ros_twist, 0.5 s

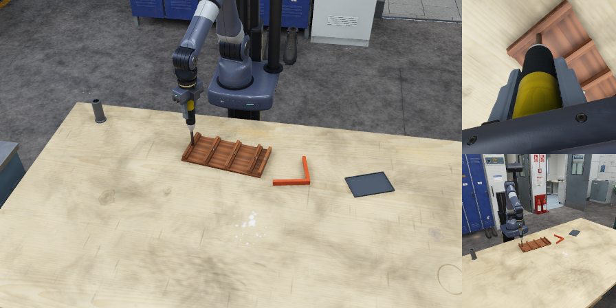R 480 -83 177, 0 0 -100, -87 49 0, 36. Base. Camera 1847 368 1256, -73 -16 -67, -20 98 -2

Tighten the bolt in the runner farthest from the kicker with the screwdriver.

twist: {linear: {x: -0.001, y: 0.000, z: -0.001}, angular: {x: 0.00, y: 0.00, z: 0.00}}
gripper: {position: 0.000}
cmd_vel: {linear: {x: 0.000, y: 0.000}, angular: {z: 0.000}}
